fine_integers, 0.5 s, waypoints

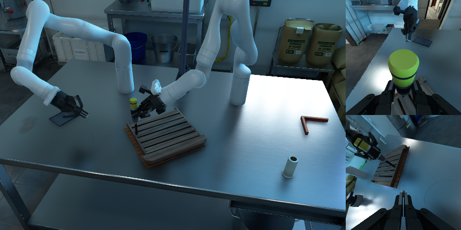R 489 -382 131, 0 83 -56, 66 -42 -62, 2. L 481 -123 168, 11 -81 -58, -99 -13 -1, 31. Camera 1415 219 914, -78 -15 -61, -19 98 0
48897,-38153,13100,-20505,-7794,-4128,158,48127,-12279,16823,17658,-15618,9214,3136

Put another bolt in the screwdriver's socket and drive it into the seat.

50349,-34678,13194,-17709,-10225,-6660,0,48064,-12185,16296,17739,-15676,9105,38
